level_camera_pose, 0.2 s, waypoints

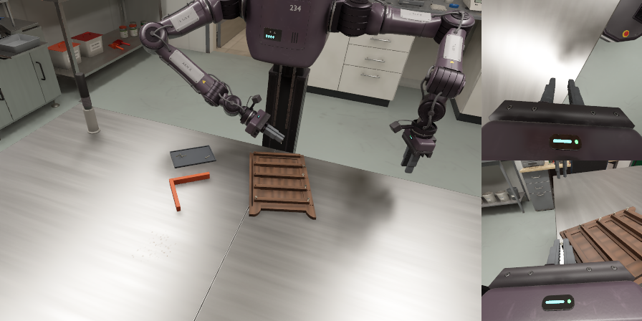R 170 668 1028, 85 40 -35, -38 0 -92, 6. L 558 642 850, 0 100 -1, 3 1 100, 24. Base. Camera 1490, 3 60 80, 100 -4 0
R543667507585540465462500408006 L639660463500600499503501600024 B500500500

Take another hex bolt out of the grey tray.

R543667507585540465462500408000
